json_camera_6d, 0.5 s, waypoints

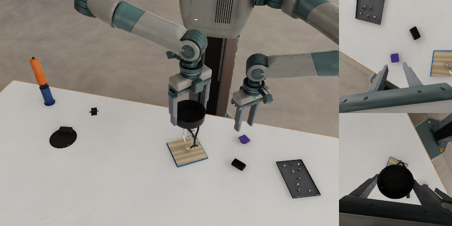R 64 3 984, 1 73 69, 83 -39 41, 110. L 281 44 1111, 1 73 68, -88 32 -34, 51. Base. Camera 1626, -1 -73 -68
{"right": {"position": [0.064, 0.003, 0.984], "rotation": [-0.562, -0.565, 0.605, 0.827, -0.389, 0.405], "gripper": 0.110}, "left": {"position": [0.281, 0.044, 1.111], "rotation": [0.469, 0.603, -0.646, -0.883, 0.324, -0.339], "gripper": 0.051}, "base": [0.000, 0.000, 0.000]}

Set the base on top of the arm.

{"right": {"position": [0.063, 0.002, 0.983], "rotation": [-0.566, -0.563, 0.602, 0.824, -0.391, 0.409], "gripper": 0.128}, "left": {"position": [0.281, 0.044, 1.111], "rotation": [0.460, 0.605, -0.650, -0.888, 0.318, -0.333], "gripper": 0.051}, "base": [0.000, 0.000, 0.000]}
